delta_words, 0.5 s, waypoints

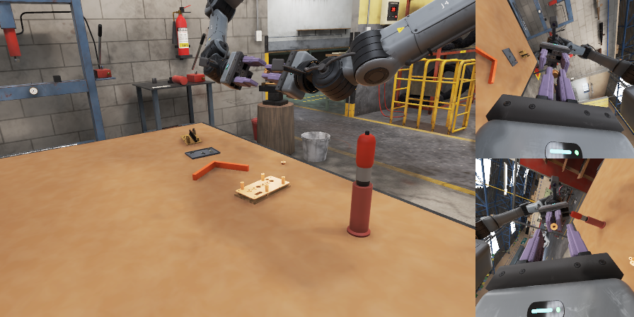R 44 80 895, 53 -1 -85, -42 87 -27, 46. L 77 79 846, -53 0 85, 42 -87 27, 12. Base. Camera 400, -1 33 94, 100 4 0

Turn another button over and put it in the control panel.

R right 0 close 7 L right 0 close 2 B500500500
